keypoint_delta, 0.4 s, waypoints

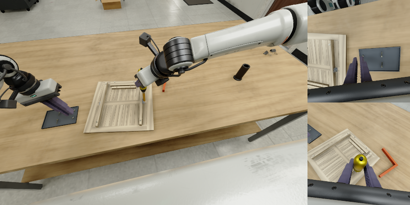R -49 381 374, -41 79 45, 74 0 67, 32. L -375 480 287, 19 98 3, -95 19 -24, 9. Base. Head -12 55. Camera 541, 0 82 57, 100 0 0

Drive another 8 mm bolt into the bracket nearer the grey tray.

R500499500524500521476500478 L498523497482501501492503499
